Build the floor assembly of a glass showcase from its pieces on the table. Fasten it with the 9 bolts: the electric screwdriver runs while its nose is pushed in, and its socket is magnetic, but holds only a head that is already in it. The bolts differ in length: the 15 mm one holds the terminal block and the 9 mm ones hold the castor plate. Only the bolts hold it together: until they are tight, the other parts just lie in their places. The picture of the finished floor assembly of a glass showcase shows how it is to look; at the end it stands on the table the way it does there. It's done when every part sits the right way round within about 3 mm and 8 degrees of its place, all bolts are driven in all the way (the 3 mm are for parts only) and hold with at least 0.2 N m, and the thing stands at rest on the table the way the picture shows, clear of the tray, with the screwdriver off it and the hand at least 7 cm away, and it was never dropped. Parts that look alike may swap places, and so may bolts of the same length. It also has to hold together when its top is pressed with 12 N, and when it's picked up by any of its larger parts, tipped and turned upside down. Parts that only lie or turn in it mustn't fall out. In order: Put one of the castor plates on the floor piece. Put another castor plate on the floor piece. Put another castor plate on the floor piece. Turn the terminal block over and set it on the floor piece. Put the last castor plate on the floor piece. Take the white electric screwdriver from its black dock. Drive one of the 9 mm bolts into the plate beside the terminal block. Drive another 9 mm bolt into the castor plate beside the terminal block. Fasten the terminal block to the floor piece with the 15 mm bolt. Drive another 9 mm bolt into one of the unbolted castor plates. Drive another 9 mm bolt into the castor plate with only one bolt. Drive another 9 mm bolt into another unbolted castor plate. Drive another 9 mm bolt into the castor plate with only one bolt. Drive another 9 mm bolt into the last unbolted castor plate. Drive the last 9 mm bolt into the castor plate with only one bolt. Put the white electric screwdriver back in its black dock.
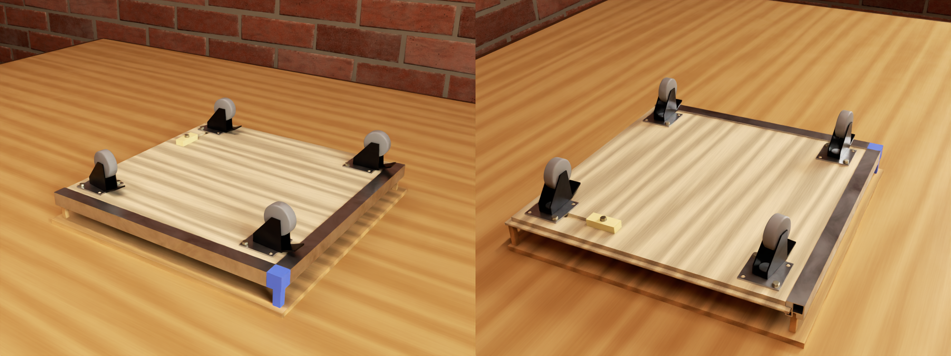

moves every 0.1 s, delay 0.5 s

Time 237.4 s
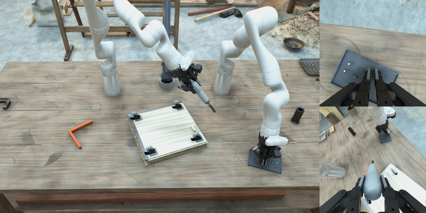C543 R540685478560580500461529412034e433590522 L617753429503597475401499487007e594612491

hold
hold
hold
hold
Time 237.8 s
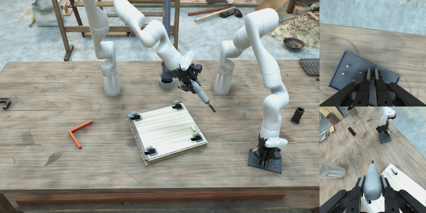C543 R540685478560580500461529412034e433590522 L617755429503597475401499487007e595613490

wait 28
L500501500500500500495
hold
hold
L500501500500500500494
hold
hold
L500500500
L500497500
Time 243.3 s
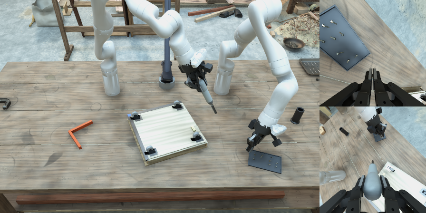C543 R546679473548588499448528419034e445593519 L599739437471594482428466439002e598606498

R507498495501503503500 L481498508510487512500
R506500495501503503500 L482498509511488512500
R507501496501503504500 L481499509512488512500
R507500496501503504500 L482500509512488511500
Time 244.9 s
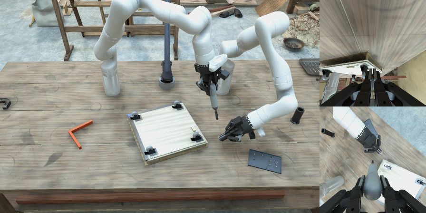C543 R555679467530596498431520430034e466604512 L570736450427568498501499400002e605616488

hold
hold
hold
hold
hold
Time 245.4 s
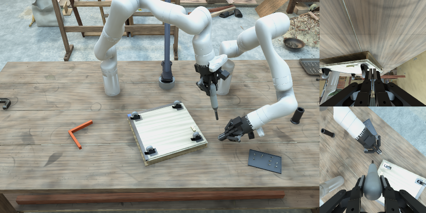C543 R555679466530595498431520430034e466604511 L570737450427568498502500400002e606617488

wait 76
R501497496500499501500
R501497490499497501500
R501500482498494501500
R502507476498492501500
R502516475498491502500
R503523479498492502500
R503522486499495501500
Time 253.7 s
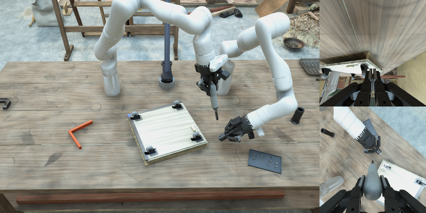C543 R555679465529596498432519429034e467604511 L570737450427568498502500400002e606617488

R502516492499498500500
R502508497
R501504500
hold
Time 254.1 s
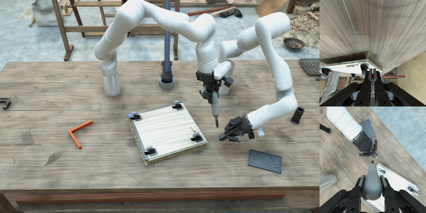C543 R555683456526596499440515421034e471611505 L570737450427568498502500400002e606616488

hold
hold
hold
hold
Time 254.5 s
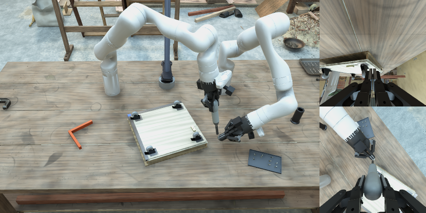C543 R556690453526597498443514419034e473615501 L570736450427568498502500400002e606616488

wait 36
R501501498
R501502496
R501503494
R500501494
R500501496
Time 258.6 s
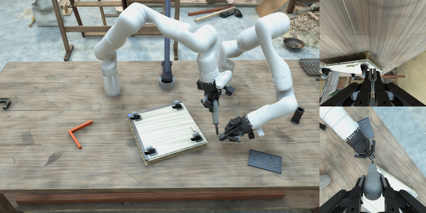C543 R556690453526597498443514419034e473615501 L570737450427568498502500400002e606617488

R500502499 L500499500
R500502502
R500499503
R500498500
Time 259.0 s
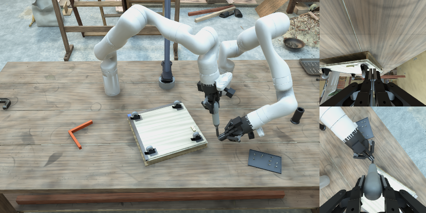C543 R557691452526597498443514419034e474616500 L570737450427568498502500400002e606617488

R500499497
R501499498
R502499501
R502499502
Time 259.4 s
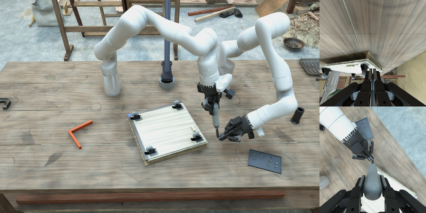C543 R557692451526596498443514419034e474616500 L570736450427568498502500400002e606616488

R500501501
hold
hold
hold
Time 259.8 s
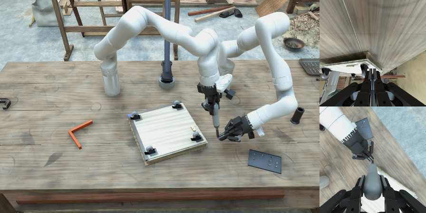C543 R557692451526597499443514419034e474617499 L570736450427568498502500400002e606616488

hold
hold
hold
hold
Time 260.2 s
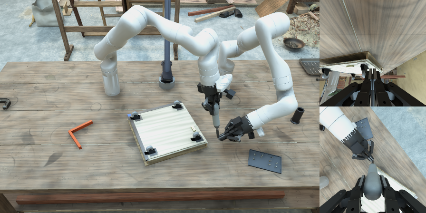C543 R557692451526597498443514419034e474616500 L570736450427568498502500400002e606616488

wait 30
L500500500500500500514
L500500500500500500506
hold
hold
L501500500
R499495499 L504498500
R498493499 L509495500
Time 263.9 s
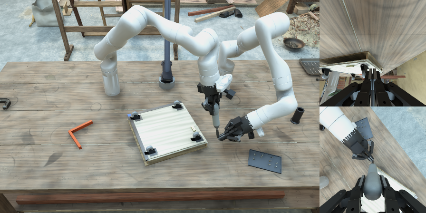C543 R557692451526597498443514419034e474617500 L570737450427568498502500400002e605616488

R496491500500501501500 L518490499500500499500
R492491502501503503500 L524487498500500498497
R487494503501505507500 L531486494501499496500
R481500504500508510500 L535489490502498493500
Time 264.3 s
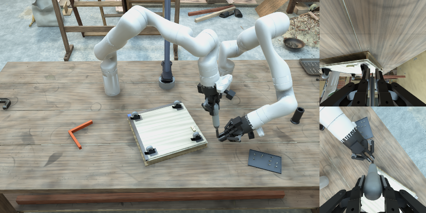C543 R557693451526597499443514419034e474617500 L570736450427568498502500400012e605616488

R480512505500509512500 L540494485502497489500
R481521506500508512500 L542499481502497487500
R485524505500506509500 L544505478502497485500
R491521505500504505500 L546510477502496484500
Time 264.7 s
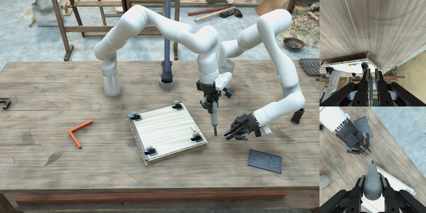C543 R554690451523597499440513421034e474616500 L578732450428570498503500400007e607615490

R495512503 L545514477502495484500e491512486
R498507502 L545517477502495485500
L544521477502496485500
L543523478501496485500
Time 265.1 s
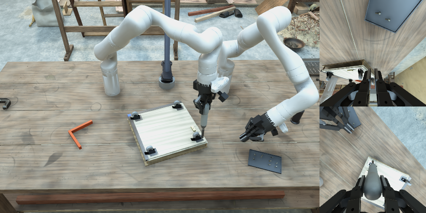C543 R546696454507600497430503429034e479617503 L595730443440580497507501400008e607613492

L536523481500496487500
L529522485500497490500
L518520491500498494500
L509516495500499496500
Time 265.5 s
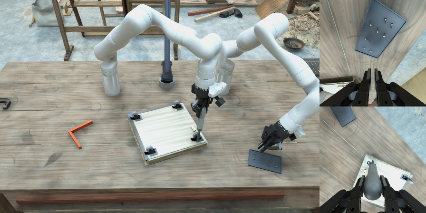C543 R544701455504600497428501430034e479617503 L614736433459591496514502401008e605618487

L504510499
L501505499
L499503501
hold
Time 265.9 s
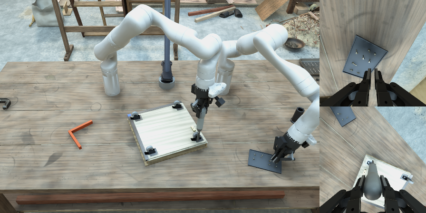C543 R544701455504600497428501430034e479617503 L628745425475597495519500402008e604625480

L499500500
hold
hold
hold
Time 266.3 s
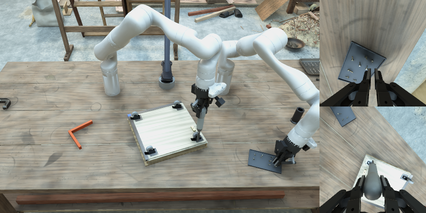C543 R544701455504600497428501430034e479617503 L630749425477597495519500402008e604628478

hold
hold
hold
hold
hold
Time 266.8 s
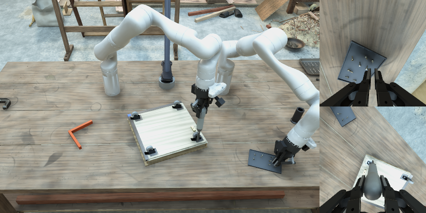C543 R544701455504600497428501430034e479617503 L629749425477597495519499402008e604628478

hold
hold
hold
hold
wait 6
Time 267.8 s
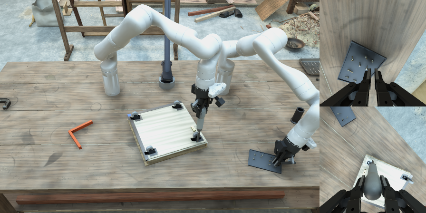C543 R544701455504600497428501430034e479617503 L629749425477597495519499402008e604628478

hold
hold
hold
hold
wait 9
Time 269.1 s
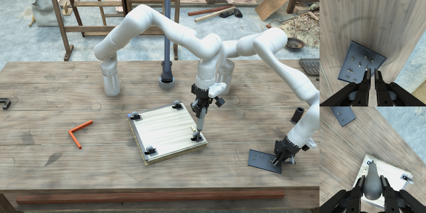C543 R544701455504600497428501430034e479617503 L629749425477597495519499402008e604628478

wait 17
R500500501 L500501500
R499502503 L500502500
R499503503 L500505501
R499502501 L500508501
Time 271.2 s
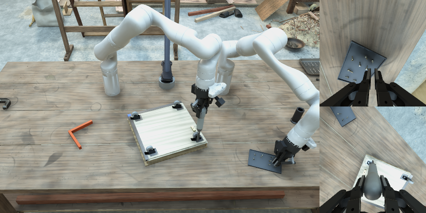C543 R544701455504600497428501430034e479617503 L629749425477597495519499402008e604628478

R499501500 L500509500
L500509500
L500508500
R499499499 L500507500
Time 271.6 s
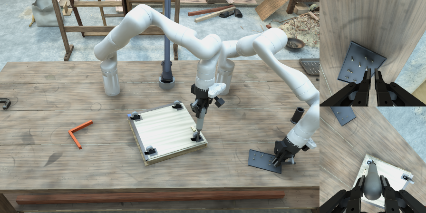C543 R544702455504600497428501430034e479617504 L629749425477597495519499402008e604628478

L500505500
R500499499 L501503500
R501499499 L500502500
R502499500
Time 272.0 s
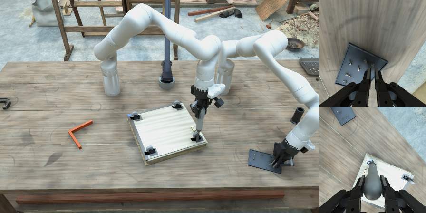C543 R544703456504600497428501430034e478616504 L629753425477597495519500402008e605630477

R502499502
R501499503
R499498502
R498498501
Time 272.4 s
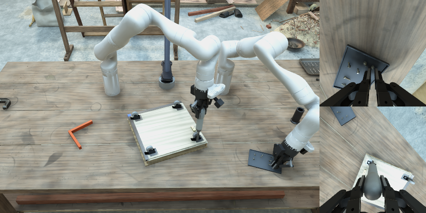C543 R544703455504600497428501430034e478616503 L630755425477597495519499402008e605631476

R498499499
R500499499
R501500499 L500501500
R501501500
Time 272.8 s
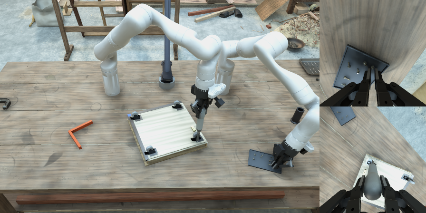C543 R544703456504600497428500430034e479616504 L630755425477597495519500402008e605631476

R500501500
hold
hold
hold
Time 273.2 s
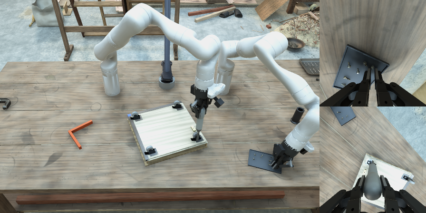C543 R544703456504600497428501430034e478616504 L630755425477597495519500402008e605631476

hold
hold
hold
hold
hold
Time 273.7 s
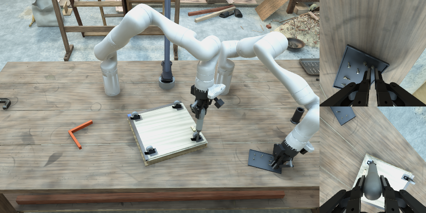C543 R544704456504600497428501430034e478616504 L630755425477597495519500402008e605631476

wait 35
R500502500
R500505500
R500506500
R500508500
R500510500
R500511500
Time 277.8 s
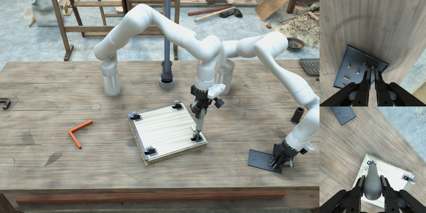C543 R544704455504600497428501430034e478616504 L630755425477597495519500402008e605631476

R500511500 L500501500500500500492
hold
hold
hold
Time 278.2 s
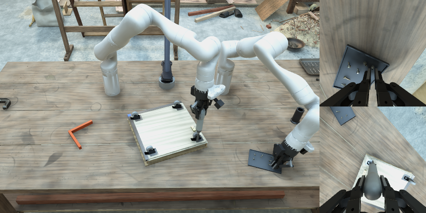C543 R544705455504600497428501430034e478616504 L630755425477597495519499402008e605631476

hold
hold
hold
L500499500
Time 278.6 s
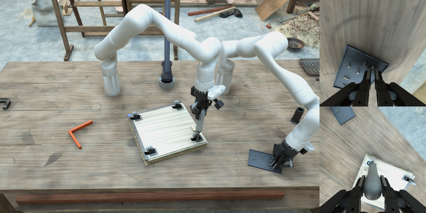C543 R544705455504600497428501430034e479617503 L630755425477597495519500402003e605631476

L500496500
L500490500
L499484500499502500500
L496484501498505501500
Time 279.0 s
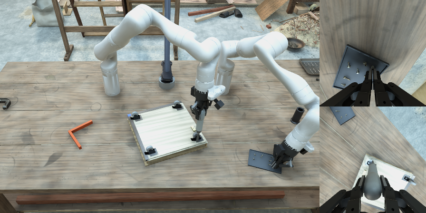C543 R544705455504600497428501430034e479617503 L630755425477597495519499402002e605631476

L492486503497509501500
L491489504496512502500
L489490505494515502500
L488492506493517502500
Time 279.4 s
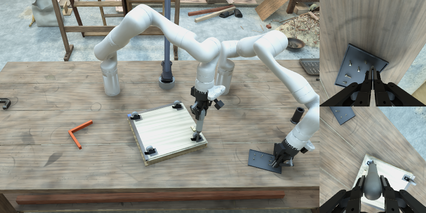C543 R544705455504600497428501430034e479617503 L630752425477597495519499402002e605630477

L486493506492518502500
L487492505492518502500e502489509
L488493506493518502500
L487494505492518502500
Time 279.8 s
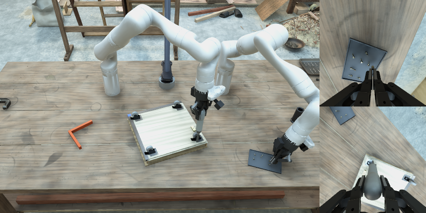C543 R544706455504600497428501430034e479617503 L626747426474596493505494400002e605625480

L487495506492517501500
L487494505491517501500
L486494506492517501500
L487494506491517501500
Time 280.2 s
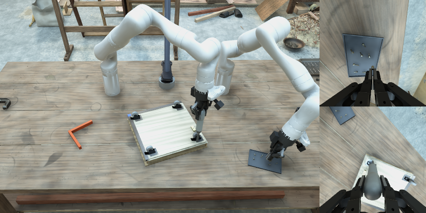C543 R544706455504600497428501430034e479617503 L621744429470595490480483404002e607620485

L487494506491517501500
L486495506491517501500
L487495506491517501500
L487496506490517501500
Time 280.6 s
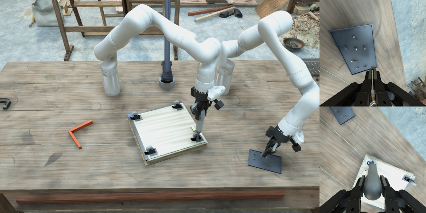C543 R544706455504600497428501430034e479617503 L615741431465593487456472415002e608616489

L488496505490517501500
L488496506490517501500
L487497506490516500500
L487497505489516500500
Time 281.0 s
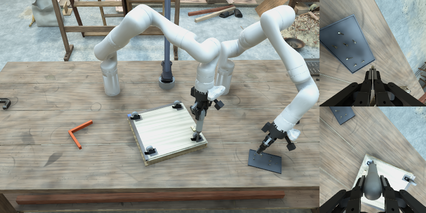C543 R544706455504600497428501430034e479617503 L609739434460591485437461432002e611612493

L486496506489516500500
L487497506489516500500
L487497506489516500500
R500503500 L487498506489516500500
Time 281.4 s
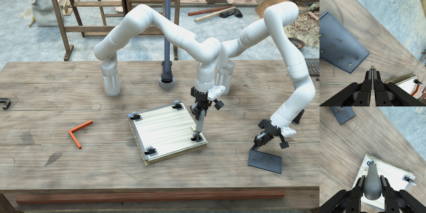C543 R544706455504600497428501430034e479617503 L604737437455588483424452456002e615610497

R500497500 L487498506489515500500
R500492500 L487498506488515499500
R500488500 L487498506488515499500
R500481499 L487498505488515499500
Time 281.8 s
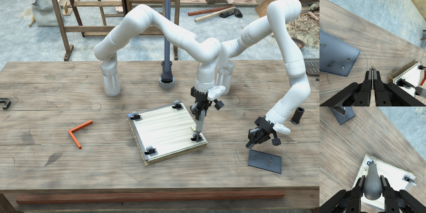C543 R544706455504600497428501430034e479617503 L598736439451585480416448483002e618608501

R501477498 L487499505488515499500
R505478499 L488500506488515499500
R511475500 L487499506487515499500
R513477502 L487499506487514499500
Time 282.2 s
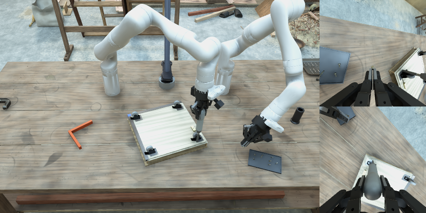C543 R544705455504600497428501430034e479617503 L593735442447582477415448511002e622607504

R510487502 L487499506487514499500
R506496500 L488500506488514499500
L488500506487514499500
L487501506487513499500e513505503
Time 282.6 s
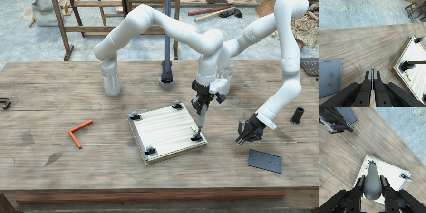C543 R545695455504600497428501430034e479617504 L588735444443579475420454538002e627606507

L488501506487513498500
L488501505487513498500
L488501506487513498500
L487502506487512498500
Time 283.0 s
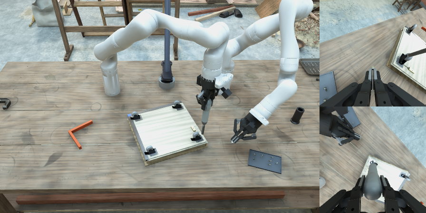C543 R549691455504600497428501430034e484621503 L582735447439575473430465562002e633608509

L487502506486512498500
L488502505486512498500
L488502506487512498500
L491502504489509498500
